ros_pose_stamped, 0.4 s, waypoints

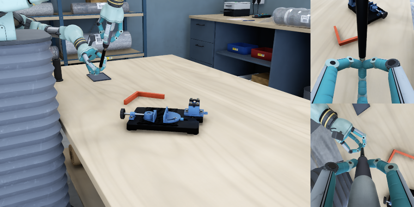R 453 81 259, -12 41 -90, 49 -76 -42, 21, tips 0 -19 146, 16 11 146, -15 8 145. L 432 147 109, 24 -75 -62, -72 -57 40, 0, tips 0 8 133, 8 -4 133, -6 -3 132. Base. Camera 49 -1140 438, 43 84 -34, 89 -46 -1
right_pose: {position: {x: 0.4526, y: 0.0808, z: 0.2589}, orientation: {x: -0.939, y: -0.264, z: 0.003, w: 0.221}}
right_gripper: {position: 0.0207}
right_thumb: {thumb_x: 0.0000, thumb_y: -0.0194, thumb_z: 0.1455}
right_index: {index_x: 0.0155, index_y: 0.0113, index_z: 0.1456}
right_middle: {middle_x: -0.0145, middle_y: 0.0077, middle_z: 0.1451}
left_pose: {position: {x: 0.4323, y: 0.1469, z: 0.1092}, orientation: {x: 0.842, y: -0.319, z: 0.274, w: 0.339}}
left_gripper: {position: 0.0001}
left_thumb: {thumb_x: 0.0000, thumb_y: 0.0082, thumb_z: 0.1327}
left_index: {index_x: 0.0080, index_y: -0.0043, index_z: 0.1329}
left_middle: {middle_x: -0.0061, middle_y: -0.0032, middle_z: 0.1320}
base: {forward: 0.0000, left: 0.0000, turn_left: 0.000}

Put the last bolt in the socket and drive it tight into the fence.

right_pose: {position: {x: 0.4539, y: 0.0774, z: 0.2676}, orientation: {x: -0.939, y: -0.264, z: 0.002, w: 0.220}}
right_gripper: {position: 0.0060}
right_thumb: {thumb_x: 0.0010, thumb_y: 0.0046, thumb_z: 0.1325}
right_index: {index_x: -0.0145, index_y: -0.0098, index_z: 0.1216}
right_middle: {middle_x: 0.0145, middle_y: -0.0064, middle_z: 0.1250}
left_pose: {position: {x: 0.4319, y: 0.1475, z: 0.1085}, orientation: {x: 0.842, y: -0.318, z: 0.273, w: 0.339}}
left_gripper: {position: 0.0000}
left_thumb: {thumb_x: 0.0000, thumb_y: 0.0042, thumb_z: 0.1297}
left_index: {index_x: 0.0030, index_y: 0.0007, index_z: 0.1279}
left_middle: {middle_x: -0.0041, middle_y: -0.0022, middle_z: 0.1300}
base: {forward: 0.0000, left: -0.0001, turn_left: 0.000}
